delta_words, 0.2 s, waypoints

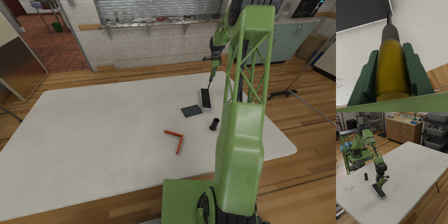R 369 562 919, 15 99 0, 11 -2 99, 34. Base. Head 2 48. Camera 747, 0 74 67, 100 0 0

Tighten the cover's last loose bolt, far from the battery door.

R right 1 down 3 tipaway 0 close 9 B500500500
